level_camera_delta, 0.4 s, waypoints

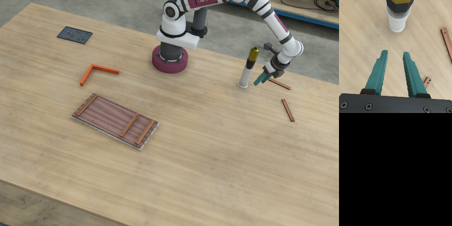R 471 928 1027, -17 95 27, 88 2 47, 30. Camera 1781, 7 75 66, 100 -9 0

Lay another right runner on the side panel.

R600532570482460484500
